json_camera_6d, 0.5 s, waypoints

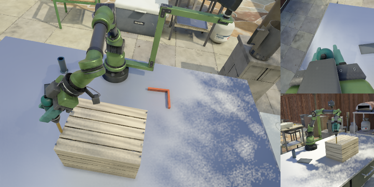R -291 57 558, -75 58 33, -35 -76 55, 39. Camera 840, 12 -62 -77
{"arm": {"position": [-0.291, 0.057, 0.558], "rotation": [-0.570, -0.295, -0.767, -0.347, -0.760, 0.550], "gripper": 0.039}}

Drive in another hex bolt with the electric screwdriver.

{"arm": {"position": [-0.292, 0.062, 0.563], "rotation": [-0.573, -0.296, -0.764, -0.347, -0.757, 0.553], "gripper": 0.029}}
